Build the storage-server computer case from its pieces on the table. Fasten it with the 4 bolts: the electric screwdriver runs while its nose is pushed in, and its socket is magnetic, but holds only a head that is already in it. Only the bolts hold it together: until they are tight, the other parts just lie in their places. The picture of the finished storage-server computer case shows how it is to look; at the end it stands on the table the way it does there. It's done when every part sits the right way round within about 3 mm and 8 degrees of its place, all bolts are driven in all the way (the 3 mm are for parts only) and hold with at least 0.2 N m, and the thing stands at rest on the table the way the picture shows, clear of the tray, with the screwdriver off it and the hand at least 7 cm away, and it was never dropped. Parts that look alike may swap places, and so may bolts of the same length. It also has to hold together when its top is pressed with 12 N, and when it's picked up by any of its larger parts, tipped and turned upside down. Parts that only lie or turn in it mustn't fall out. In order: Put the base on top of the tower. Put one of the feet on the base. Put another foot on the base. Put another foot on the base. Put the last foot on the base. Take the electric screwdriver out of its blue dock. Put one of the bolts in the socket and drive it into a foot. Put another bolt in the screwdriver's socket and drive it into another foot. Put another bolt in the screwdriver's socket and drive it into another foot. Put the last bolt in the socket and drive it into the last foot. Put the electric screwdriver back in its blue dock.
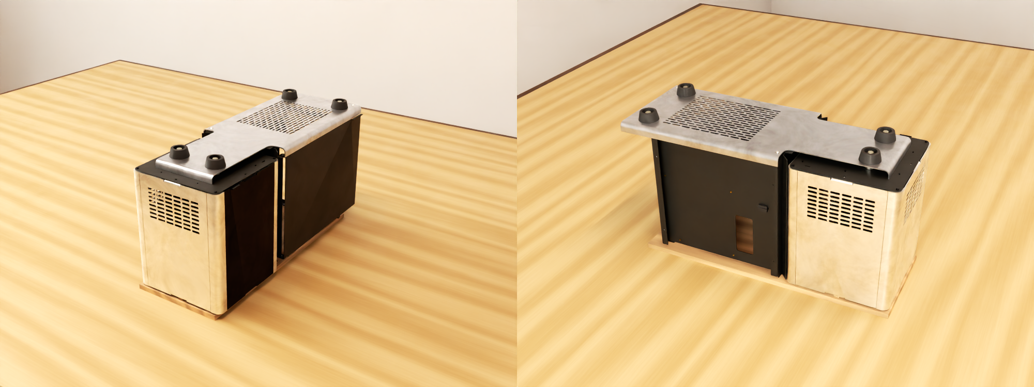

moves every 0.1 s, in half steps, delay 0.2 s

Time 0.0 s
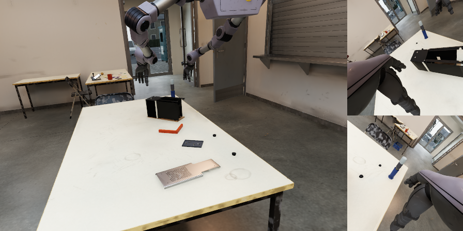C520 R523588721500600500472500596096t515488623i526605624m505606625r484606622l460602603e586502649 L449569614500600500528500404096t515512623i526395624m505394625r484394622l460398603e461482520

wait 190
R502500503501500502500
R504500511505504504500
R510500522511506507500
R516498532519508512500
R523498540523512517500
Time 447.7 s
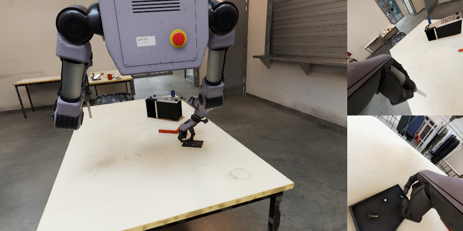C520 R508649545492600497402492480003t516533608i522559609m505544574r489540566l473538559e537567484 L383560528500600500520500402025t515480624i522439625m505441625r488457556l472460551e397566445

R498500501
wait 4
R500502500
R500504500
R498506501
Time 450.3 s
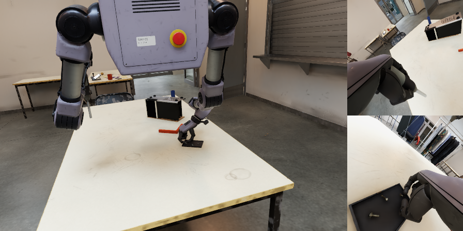C520 R507651545491600496403490479003t516533608i522559609m505544574r489540566l473538559e536566486 L383560528500600500520500402025t515480624i522439625m505441625r488457556l472460551e397566445

R508504502
R506502503t500500501
R506502503
R506502503t499498502
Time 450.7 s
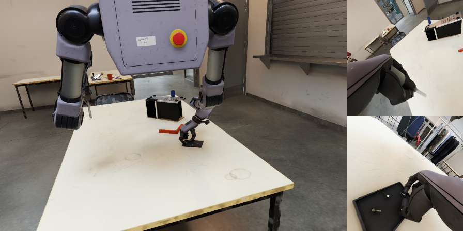C520 R509651546491600496403490479002t516535607i522560610m505544574r489540566l473538559e537566487 L383560528500600500520500402025t515480624i522439625m505441625r488457556l472460551e397566445

R506502503
R508502502t499496503
R509502504
R509502504500502496500t498494503
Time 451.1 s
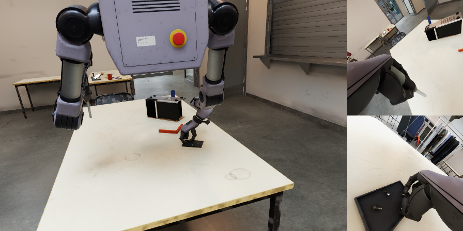C520 R510651546491600496403490479000t516536607i522560610m505544574r489540566l473538559e538566487 L383560528500600500520500402025t515480624i522439625m505441625r488457556l472460551e397566445

R505502501501504490500
R502502499503506485500t497493502
R501502497502506483500t498493502
R498502497500504488500
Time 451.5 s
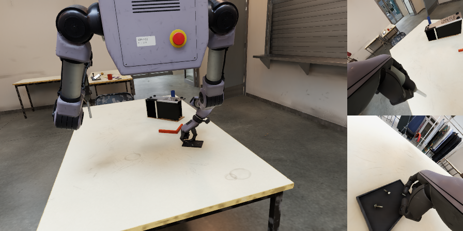C520 R511651547496600497402495481002t516535608i522560610m505544574r489540566l473538559e538566486 L383560528500600500520500402025t515480624i522439625m505441625r488457556l472460551e397566445

R499502498500502493500
Rt500498501
Rt500499500
Rt500501500
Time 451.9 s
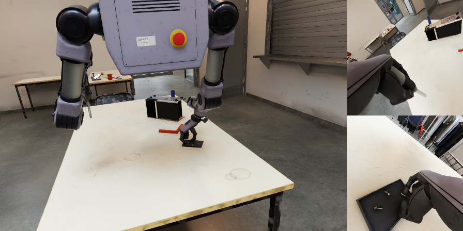C520 R511651547503600498401503484007t514530610i522560610m505544574r489540566l473538559e535568483 L383560528500600500520500402025t515480624i522439625m505441625r488457556l472460551e397566445

hold
Rt501503499
Rt501503499
hold
R502504499
Rt500501500i500498500 Lt504459484
Rt500504500i499495500
Rt500504500
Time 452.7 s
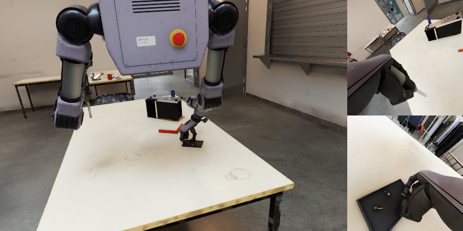C520 R511651547503600498401503484004t515533609i522560610m505544574r489540566l473538559e535568483 L383560528500600500520500402025t515480624i522439625m505441625r488457556l472460551e397566445

Rt500501499i500499500
R499502498t501506497i500496497m500500499r500500499l500500499
R499504498t501510495i499491495m500500497r500500497l500500497
Rt502512495i499490494
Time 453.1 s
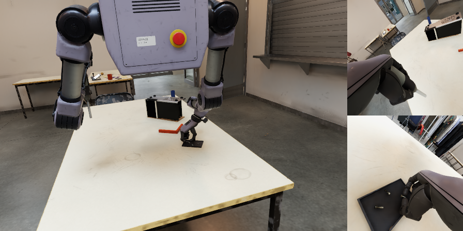C520 R512651546503600498401503484000t515536608i522555609m505544574r489540566l473538559e535568483 L383560528500600500520500402025t515480624i522439625m505441625r488457556l472460551e397566445

R501502502t501507497i499494497m500500497r500500497
R500504500t501503499i500497499m500500497r500500497l500500498
R500506500t501502499i500498499m500500497l500500498
Rt501501500i500499500m500500497r500500497l500500498
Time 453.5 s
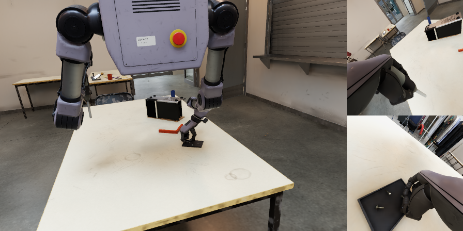C520 R512651546503600498401503484000t515540607i521552608m505544571r489540563l473538556e535567483 L383560528500600500520500402025t515480624i522439625m505441625r488457556l472460551e397566445

R500504500t501500501m500500497l500501498
Rt501501500r500501499
Rt501505498i499495498r500502499l500501499
Rt502510496i499491495l500501499
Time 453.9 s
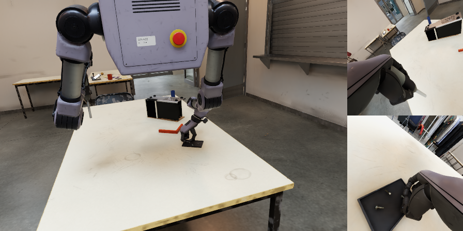C520 R512651546503600498401503484000t515540607i521552607m505544567r489540559l473538554e535567483 L383560528500600500520500402025t515480624i522439625m505441625r488457556l472460551e397566445

Rt502510495m500501498r500501498
Rt502511495i499490494r500501498l500501499
Rt502508497i499492495m500501498l500501499
Rt502505499i499494497
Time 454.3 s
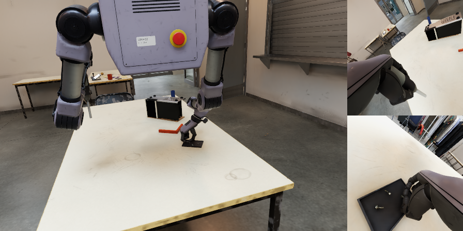C520 R512651546503600498401503484000t515540606i521552608m505544566r488542558l472539553e535567483 L383560528500600500520500402025t515480624i522439625m505441625r488457556l472460551e397566445

Rt503501500i500498499m500499501r500499501l500499501
Rt502500501m500499503r500499503l500499502
Rm500499504r500499504l500499503
Ri500498499m500500504
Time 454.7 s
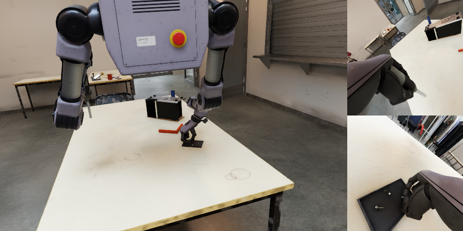C520 R512651546503600498401503484000t514541606i521552608m505545563r488543556l472540552e535567483 L383560528500600500520500402025t515480624i522439625m505441625r488457556l472460551e397566445

Rr500499502l500499502
hold
hold
Rt502501500 Lt505459484
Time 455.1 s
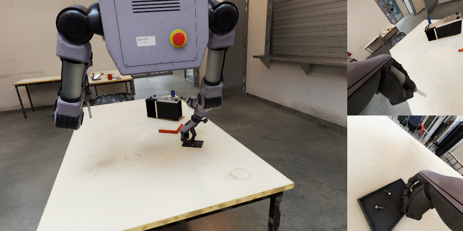C520 R512651546503600498401503484000t515541607i521552608m505544569r489541561l473538555e535567483 L383560528500600500520500402025t515480624i522439625m505441625r488457556l472460551e397566445

hold
R500502500
R502500499
Rm500500499r500501499l500500499
R499500498
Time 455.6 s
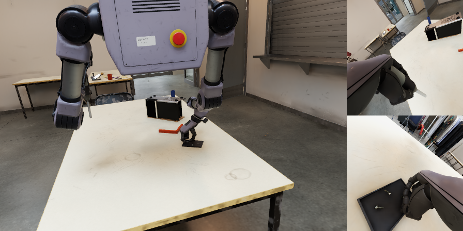C520 R512651546503600498401503484000t515540607i521552608m505544569r489541561l473538556e535567483 L383560528500600500520500402025t515480624i522439625m505441625r488457556l472460551e397566445

R499498498m500500498r500501498l500501498
Ri500497498m500500498
R502496499m500500498r500500498
R503494501l500500499
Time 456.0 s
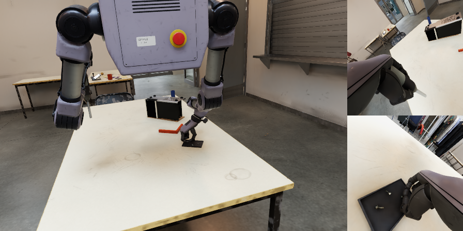C520 R512651546504600498401503484000t516540607i521552608m505544568r488542560l473538554e535568483 L383560528500600500520500402025t515480624i522439625m505441625r488457556l472460551e397566446

R501492502m500500499
R501492502t500502500
hold
R500500500
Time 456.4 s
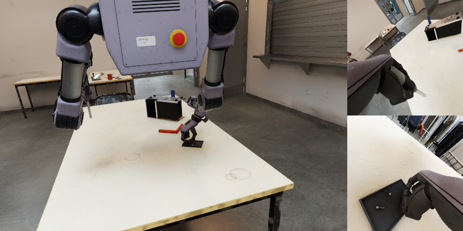C520 R512650546504600498401503484000t516540607i521552608m505544566r488542558l473539553e536568482 L383560528500600500520500402025t515480624i522439625m505441625r488457556l472460551e397566445

hold
hold
hold
hold
hold
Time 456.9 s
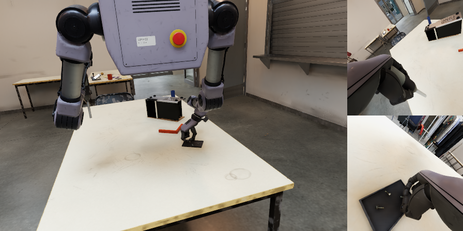C520 R512649546504600498401503484000t516540607i521552608m505544565r488542558l473539553e536568482 L383560528500600500520500402025t515480624i522439625m505441625r488457556l472460551e397566445

Ri500497499
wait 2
Ri500497498
Rt501503499
hold
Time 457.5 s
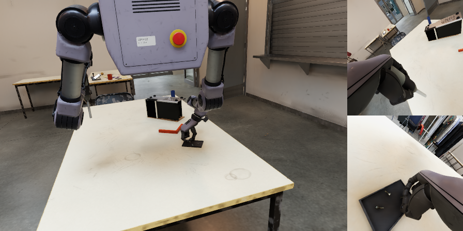C520 R512649546504600498401503484000t516540608i521552609m505544565r488542558l473539553e536568482 L383560528500600500520500402025t515480624i522439625m505441625r488457556l472460551e397566445

hold
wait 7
Lt506459484
hold
hold
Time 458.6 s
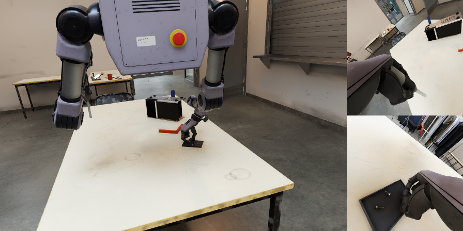C520 R512649546504600498401503484000t516540608i521552609m505544565r488542558l473539553e536568482 L383560528500600500520500402025t515480624i522439625m505441625r488457556l472460551e397566445

hold
Rt500502499
Lt504459484
hold
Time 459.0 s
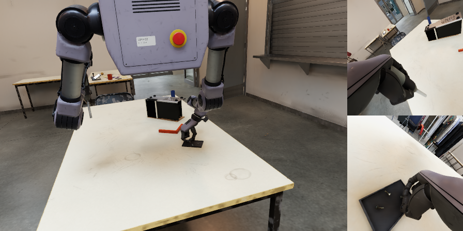C520 R512649546504600498401503484000t516540608i521552609m505544565r488542558l473539553e536568482 L383560528500600500520500402025t516480624i522438625m505441625r488457556l472460551e397566445

hold
hold
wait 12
R498494501499504498500 L508502502503504501500
R497488502498510497500 L520506502505508501500
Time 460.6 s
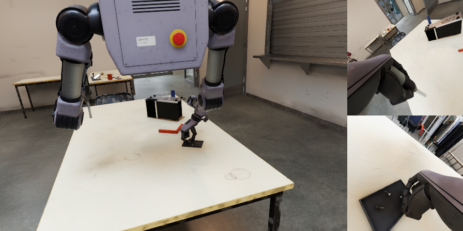C520 R512649546504600498401503484000t516540608i521552609m505544565r488542558l473539553e536568482 L383560528500600500520500402025t515480624i522439625m505441625r488457556l472460551e397566445

R498480504495520496500 L538512506513514502500
R496474509493528492500 L555516515520522502500
R495472512492532491500 L563520517523526503500
R491470517491534492500 L563520517524528502500
